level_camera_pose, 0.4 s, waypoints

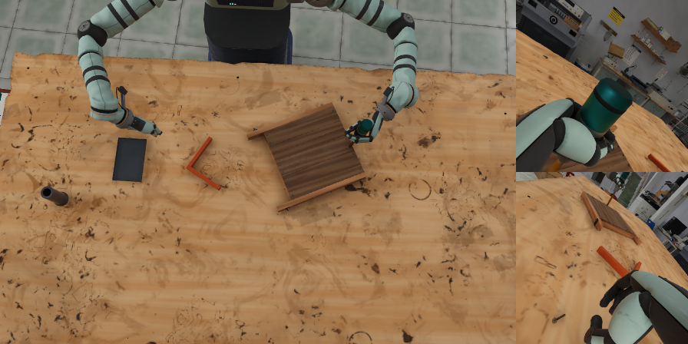R -345 1427 510, 4 99 14, 90 2 -44, 7, tips 15 25 91, 15 54 92, 5 36 62. L 280 1306 457, -98 18 -8, -11 -16 98, 0, tips 12 -36 102, 19 -43 104, 4 -36 101. Base. Camera 1466, 1 97 25, 100 -1 0
R414857378504599514590502456007t500500500i500500500m500500500 L570826364402518492489484598000t500500500i500500500m500500500 B500500500

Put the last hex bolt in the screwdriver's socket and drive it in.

R414858381503598519599500483007t500501500 L570827364402517492489483598000t497481490i498509496m499511492
